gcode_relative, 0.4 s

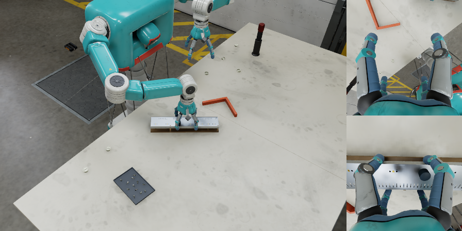R 506 -187 34, 0 0 -100, -100 8 0, 102, tips 0 -60 124, 57 0 123, 0 56 124, -54 0 124. L 419 12 280, 0 0 -100, 0 -100 0, 126, tips 0 73 123, 73 0 123, 0 -73 123, -73 0 123. Base. Camera 1113 -1037 1091, -45 56 -70, 78 63 0

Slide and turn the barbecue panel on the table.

T1 G91 G1 X-33.2 Y2.1 Z0.0 A-0.2 B0.3 C13.6 S87.2
T1 M100 (thumb) 0.0 1.0 0.0
T1 M100 (index) -0.3 -1.0 0.0
T1 M100 (ring) -1.0 -1.0 0.0
